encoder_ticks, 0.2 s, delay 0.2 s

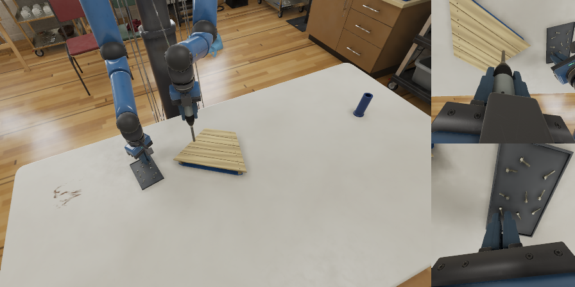R joints 5 0 76 0 -76 141, 413 -247 26, -1 0 -100, 56 -83 0, 8. L joints -33 19 91 0 -111 20, 469 -37 247, -1 0 -100, -22 -98 0, 33. Torso joints 821. Base. Camera 1102 -160 832, -61 20 -76, 38 92 -6
2110,2048,2912,2048,1182,3650,8,1672,2267,3084,2048,791,2281,33,821,0,0,2048

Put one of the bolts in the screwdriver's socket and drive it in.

2106,2051,2894,2048,1197,3652,9,1672,2267,3086,2048,789,2281,0,821,0,0,2048
